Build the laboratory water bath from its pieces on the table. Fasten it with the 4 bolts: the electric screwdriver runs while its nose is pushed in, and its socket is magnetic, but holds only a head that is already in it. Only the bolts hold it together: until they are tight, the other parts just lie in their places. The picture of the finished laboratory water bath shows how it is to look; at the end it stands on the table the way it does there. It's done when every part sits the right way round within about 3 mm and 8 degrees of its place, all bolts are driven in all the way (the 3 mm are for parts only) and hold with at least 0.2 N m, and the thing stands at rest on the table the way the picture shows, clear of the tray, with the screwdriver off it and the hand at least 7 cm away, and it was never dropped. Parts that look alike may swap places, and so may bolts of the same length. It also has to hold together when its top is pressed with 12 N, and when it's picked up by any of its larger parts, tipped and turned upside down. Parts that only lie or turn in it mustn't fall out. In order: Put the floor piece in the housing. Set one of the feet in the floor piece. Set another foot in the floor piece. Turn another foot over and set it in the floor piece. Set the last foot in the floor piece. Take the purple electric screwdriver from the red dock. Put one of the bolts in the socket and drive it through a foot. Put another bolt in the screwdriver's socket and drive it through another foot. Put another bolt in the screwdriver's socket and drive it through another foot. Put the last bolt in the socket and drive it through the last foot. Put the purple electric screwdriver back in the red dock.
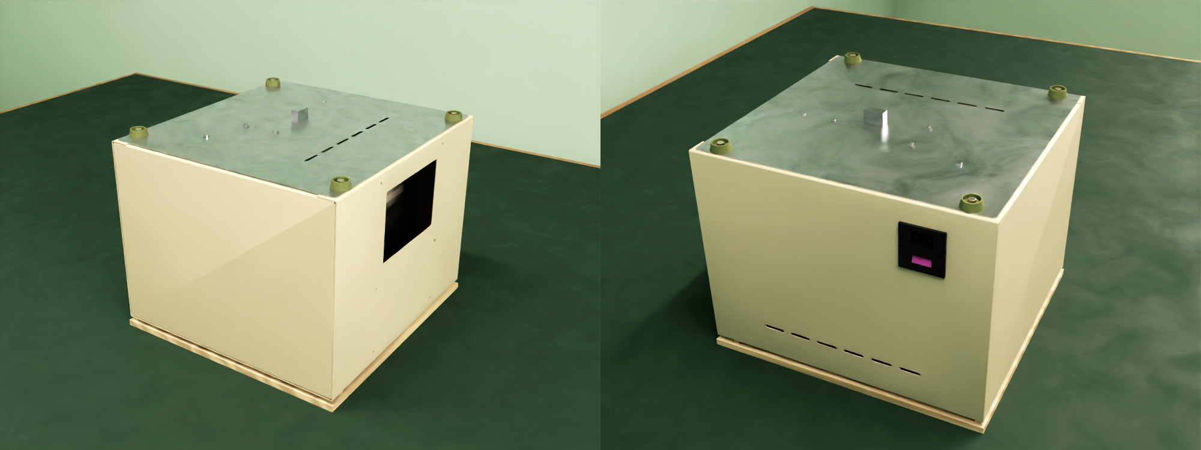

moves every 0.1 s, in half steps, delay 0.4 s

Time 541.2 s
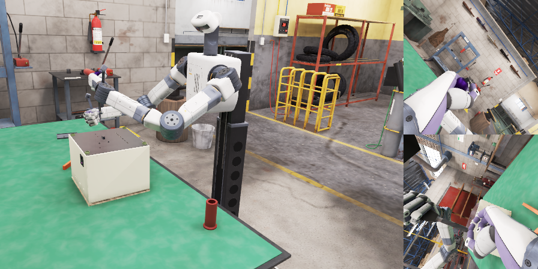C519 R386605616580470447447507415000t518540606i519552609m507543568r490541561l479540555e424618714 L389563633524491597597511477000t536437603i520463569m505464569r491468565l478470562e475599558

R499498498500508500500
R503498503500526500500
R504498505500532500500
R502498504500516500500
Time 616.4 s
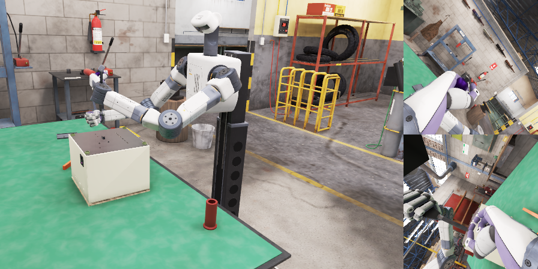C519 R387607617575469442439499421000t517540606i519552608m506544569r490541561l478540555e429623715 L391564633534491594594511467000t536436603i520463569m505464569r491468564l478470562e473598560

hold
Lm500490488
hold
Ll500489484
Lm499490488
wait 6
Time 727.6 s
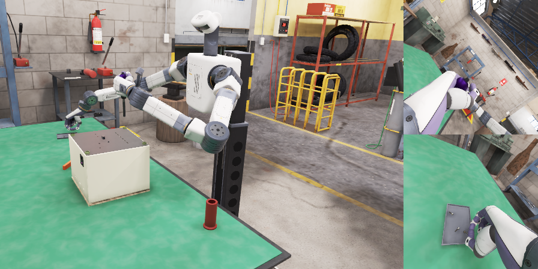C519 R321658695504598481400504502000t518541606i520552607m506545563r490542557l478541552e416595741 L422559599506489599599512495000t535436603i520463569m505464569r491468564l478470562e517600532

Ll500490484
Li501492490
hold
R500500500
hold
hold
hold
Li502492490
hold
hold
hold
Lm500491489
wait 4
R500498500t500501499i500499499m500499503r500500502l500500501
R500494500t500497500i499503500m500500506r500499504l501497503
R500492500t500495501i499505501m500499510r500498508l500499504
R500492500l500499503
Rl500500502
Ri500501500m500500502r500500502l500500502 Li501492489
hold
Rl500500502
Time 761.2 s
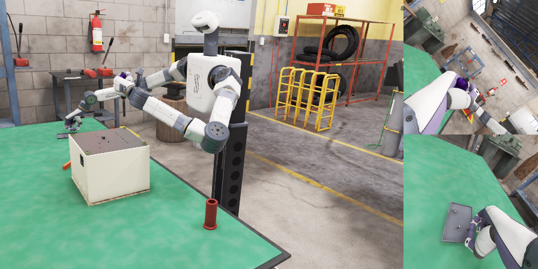C519 R321658695506598481401504491000t518540606i519553607m506543568r490542561l479541555e416594742 L422559600506489599599511495000t535436603i520463569m505464569r491468564l478470562e516600532

R550472447462484503500e528504536 L429476570496510500500e404474535
R555478438461484501500 L430478572496510500500
R555476438463484500500 L433482573496510500500m501490489r499489488l500489485
R555478438462482498500 L434484575496510502500e412472554
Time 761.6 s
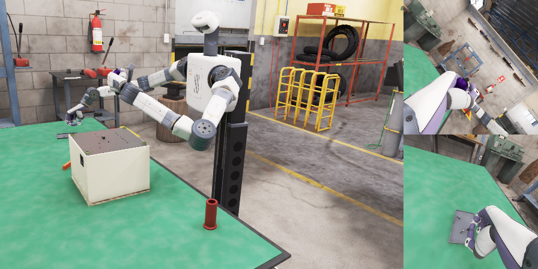C519 R326648689505593464402499482000t518540606i519553607m506543568r490542561l479541555e420593749 L411555611513490599599512488000t535436603i520463569m505464569r491468564l478470562e500599538

R552482442464482496500 L437484572496510502500
R550484443463482494500 L450486557
R549482441462484492500 L465488536497504499500
R552480437464484491500 L485494515m500490490
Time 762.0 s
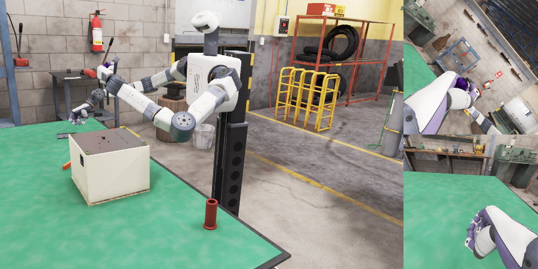C519 R336643676510582443404493472000t518540606i519553607m506543568r490542561l479541555e425596753 L398552625521492597597512480000t535436603i520463569m506464568r491468564l479470562e482594547

R553478435465482489500 L497496503498500501500
R552480437467482488500i500498499
R551482440466484486500 Lm499490489
R549484441467484483500e510538466
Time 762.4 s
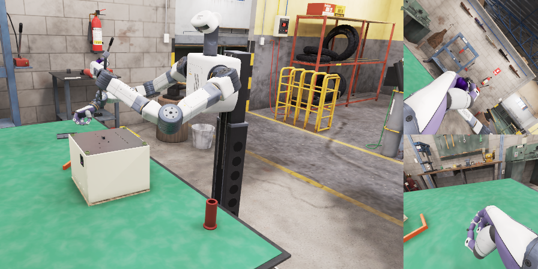C519 R345640666520567428407490465000t518540606i519553607m506543568r490542561l479541555e428602752 L391550634525493597596511476000t535436603i520463569m506464568r491468564l479470562e473591554

R548482439466482481500 L500500500l499490485
R549482436468482481500
R555484434470484480500
R556484436471484477500
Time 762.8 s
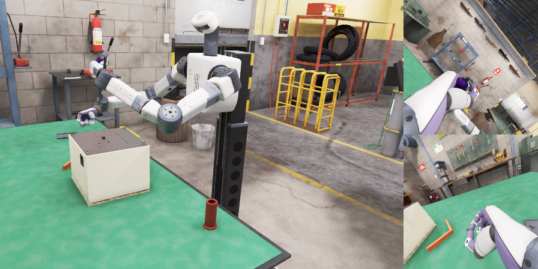C519 R358635651535544417411488456000t518540606i519553607m506543568r490542561l479541555e431612745 L391550634525493597596512476000t535436603i520463569m505464569r491468564l479470562e473591555

R558484435472484475500e510530457
R555484434474484474500
R553484430474482474500
R554484432476482473500
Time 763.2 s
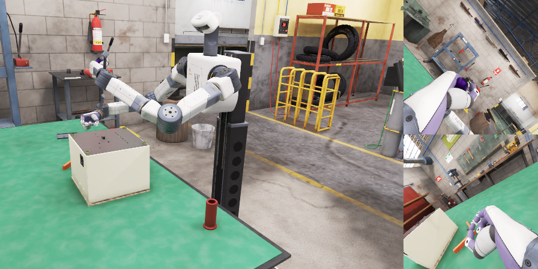C519 R369630638550519415415490448000t518540606i519553607m506543568r490542561l479541555e433619737 L390550634525493597596512476000t535436603i520463569m505464569r491468564l478470562e473591555

R552484437479484474500
R544484449482486477500
R532486463486490482500e505510474
R518492480494494490500
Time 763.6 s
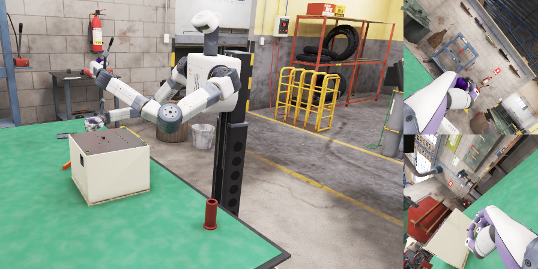C519 R380626625561495421421495439000t518540606i519553607m506543568r490542561l479541555e435625727 L390550634525493597596512476000t535436603i520463569m505464569r491468564l478470562e473591555

R506498493
hold
hold
hold
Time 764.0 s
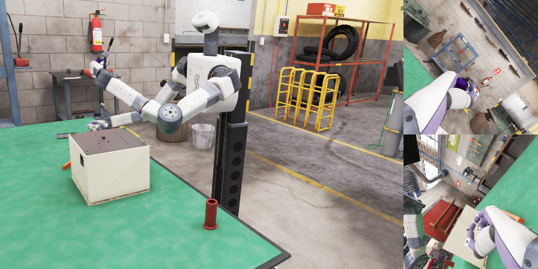C519 R387623617565480427425499434000t518540606i519553607m506543568r490542561l479541555e437627721 L391550634525493597596512476000t535436603i520463569m505464569r491468564l478470562e473591555

hold
Lm500491489
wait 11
Lr499489488
hold
hold
hold
Lm501490489
hold
hold
hold
hold
Lm500491489l500489484
hold
hold
Lm499490489
hold
hold
hold
hold
hold
Ll499490485
hold
Li502493489
hold
hold
Lr499489489
hold
Li501492490
hold
hold
hold
Lr499489488
hold
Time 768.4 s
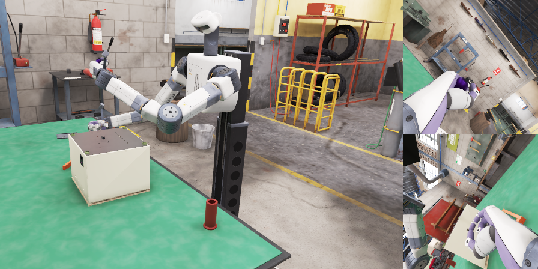C519 R387623617565480427425499434000t518540606i519553607m506543568r490542561l479541555e437627721 L390550634525493597596512476000t536436603i520463569m505464568r491468564l478470562e473591555

Lm500490489
Rt500501500
hold
hold
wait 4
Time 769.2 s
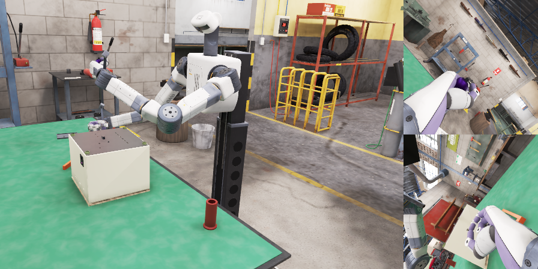C519 R387623617565480427425499434000t518539606i519553607m506543568r490542561l479541555e437627721 L390550634525493597596512476000t536436603i520463569m505464568r491468564l478470562e473591555

Li501492490
hold
hold
hold
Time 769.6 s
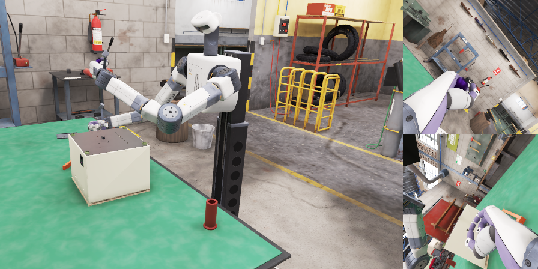C519 R387623617565480427425499434000t518539606i519552607m506543568r490542561l479541555e437627721 L390550634525493597596512476000t535436603i520463569m505464568r491468564l478470562e473591555

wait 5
R502498499
R500488500500502500500 L498510501500498500500
R499470498498504501500 L493528499500492500500
R498452501499506503500 L491546499502486499500
R503444501498508505500 L491556499502484499500l500489484
R503448501499508503500 L494552500502486499500e522530500
R503460501 L496542500
R498476501500502500500 L497524499r498489487
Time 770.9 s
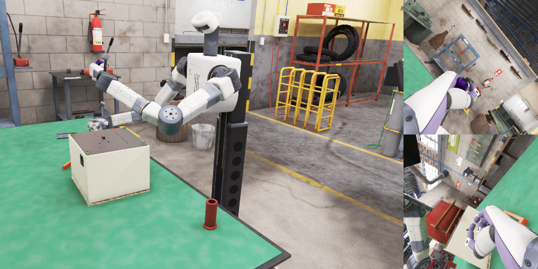C519 R387618617563480425423498436000t518539606i519552607m506543568r490542561l479541555e436627723 L389555634520492598598512481000t535436603i520463569m505464568r491468564l478470562e474594555

hold
R500498500498500501500 L500500500
hold
hold
